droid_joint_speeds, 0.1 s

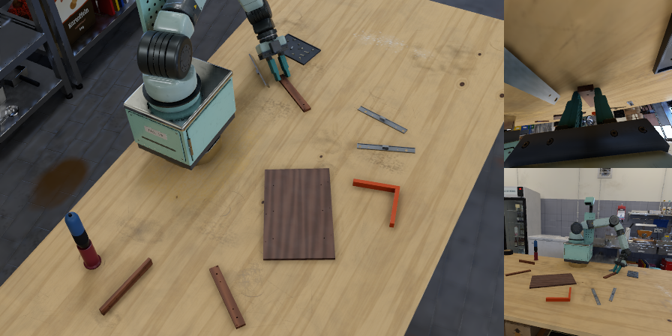R joints -104 71 -16 91 -25 51 149, 113 382 20, 59 -38 -71, 54 84 0, 25. Camera 917 -1001 1465, -37 53 -77, 86 51 -6

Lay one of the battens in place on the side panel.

[0.02, -0.32, -0.01, 0.25, 0.00, -0.06, -0.08, 0.76]
